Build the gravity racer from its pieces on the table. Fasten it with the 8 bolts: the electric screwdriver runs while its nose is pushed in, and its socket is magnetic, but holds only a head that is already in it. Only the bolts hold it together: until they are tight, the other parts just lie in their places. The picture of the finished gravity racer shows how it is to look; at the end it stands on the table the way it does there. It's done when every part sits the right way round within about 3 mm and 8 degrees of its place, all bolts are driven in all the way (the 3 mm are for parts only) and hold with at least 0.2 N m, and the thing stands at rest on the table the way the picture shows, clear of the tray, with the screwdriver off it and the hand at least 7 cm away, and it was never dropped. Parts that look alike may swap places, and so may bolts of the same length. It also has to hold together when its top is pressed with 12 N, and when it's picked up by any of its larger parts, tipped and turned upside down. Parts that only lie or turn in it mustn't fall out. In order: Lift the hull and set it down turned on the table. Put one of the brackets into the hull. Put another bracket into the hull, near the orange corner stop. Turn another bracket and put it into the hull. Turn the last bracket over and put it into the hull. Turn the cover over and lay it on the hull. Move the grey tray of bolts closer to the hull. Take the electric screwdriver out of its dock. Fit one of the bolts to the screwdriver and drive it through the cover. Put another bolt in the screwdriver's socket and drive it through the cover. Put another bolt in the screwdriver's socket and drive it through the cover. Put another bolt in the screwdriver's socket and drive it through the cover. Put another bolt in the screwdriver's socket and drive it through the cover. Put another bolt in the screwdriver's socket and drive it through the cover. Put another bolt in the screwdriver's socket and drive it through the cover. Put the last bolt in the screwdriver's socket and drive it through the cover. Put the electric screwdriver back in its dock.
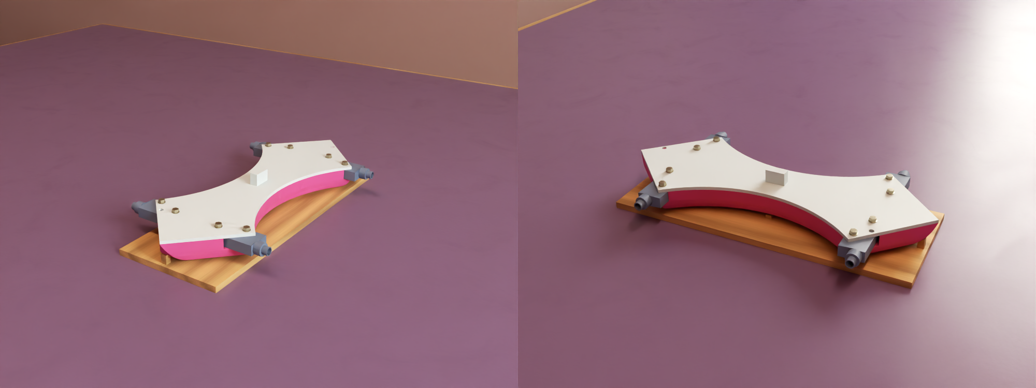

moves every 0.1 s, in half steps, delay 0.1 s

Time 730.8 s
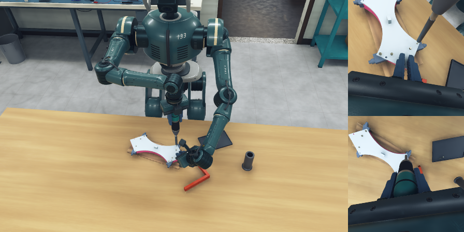C546 R490733464500600501593500537036e421681490 L494772450454563562581500559008e546716482

hold
hold
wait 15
R500502500
R500508500
R499510498
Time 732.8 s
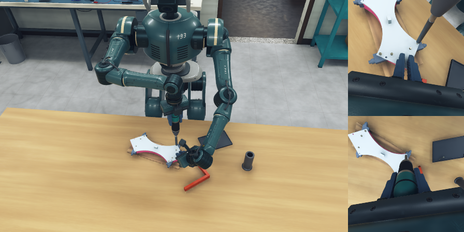C546 R490734464500600500593500537036e421682490 L494772450454563562581500559008e546716482

R499514498
hold
hold
hold
R500510500
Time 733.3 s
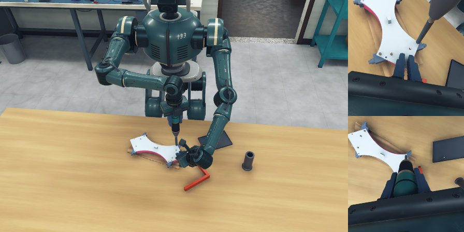C546 R490735464500600501593500537036e421682490 L494772450454563562581500559008e546716482

hold
hold
R499510498
hold
R500512500
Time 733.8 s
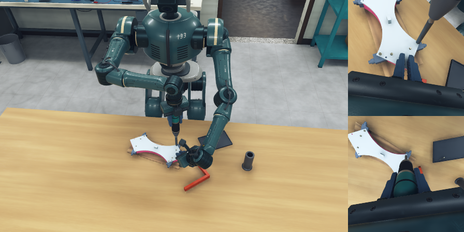C546 R490735464500600501593500537036e421682490 L494772450454563562581500559008e546716482

hold
hold
R499510498502500499500
hold
R500512500
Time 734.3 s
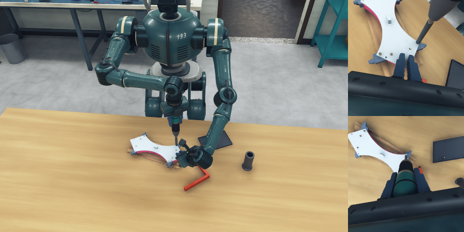C546 R490735464500600501593500537036e421683490 L494772450454563562581500559008e546716482

hold
hold
hold
R500512500
hold
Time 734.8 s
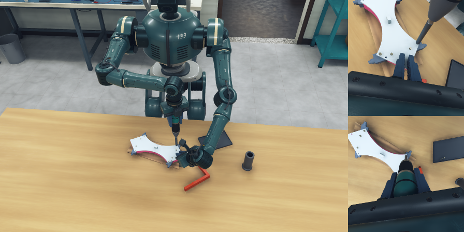C546 R490735464500600501593500537036e421683490 L494772450454563562581500559008e546716482

hold
hold
R500512500
hold
R500512500
